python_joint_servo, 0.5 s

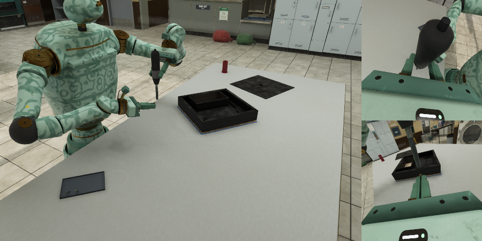R joints 68 47 -83 129 0 -31 -103, 486 -4 910, 56 81 -18, 82 -57 0, 2. L joints 82 28 -44 105 127 -98 10, 500 17 1052, 0 -76 -65, -100 0 0, 35. Torso joints 221. Base. Camera 1088 -805 1407, -43 75 -50, 87 50 0
right.servo_j([1.183, 0.828, -1.451, 2.250, 0.005, -0.543, -1.799])
right.gripper.move(0.002)
left.servo_j([1.436, 0.496, -0.769, 1.835, 2.220, -1.719, 0.177])
left.gripper.move(0.035)
torso.move(0.221)
base.move(0.000, 0.000, 0.000)

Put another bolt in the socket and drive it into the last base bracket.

right.servo_j([1.206, 0.785, -1.459, 2.218, 0.030, -0.561, -1.798])
right.gripper.move(0.000)
left.servo_j([1.436, 0.497, -0.768, 1.836, 2.222, -1.718, 0.176])
left.gripper.move(0.026)
